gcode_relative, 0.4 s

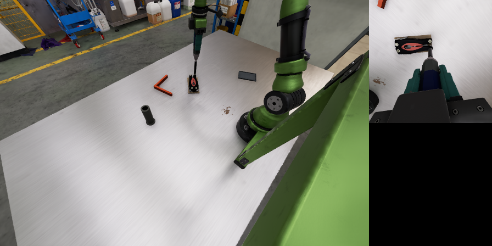R 471 -76 207, 0 0 -100, 80 -60 -1, 35. Camera 29 451 532, 38 -38 -84, -70 -71 0

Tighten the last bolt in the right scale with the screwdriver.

G91 G1 X0.2 Y0.1 Z-4.8 A0.0 B0.0 C0.0 S0.3
